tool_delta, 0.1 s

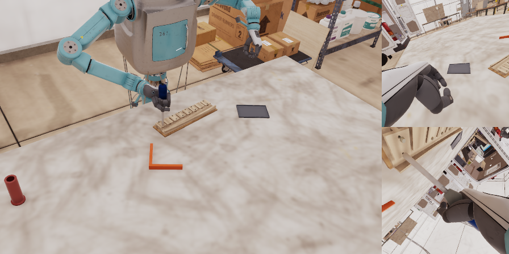R -51 895 1187, 27 2 -96, 96 -3 27, 0, tips 35 63 103, 20 36 69, 5 35 69. L 340 898 1651, -34 91 -24, -59 0 81, 0, tips 18 -36 106, 18 -58 107, 7 -43 74. Base. Camera 1060, 4 64 77, 100 -6 0

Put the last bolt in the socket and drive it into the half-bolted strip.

R501500500500500500500t499502499i501511486m500509489 L500500500500500500501t500500500i500500500m500500500
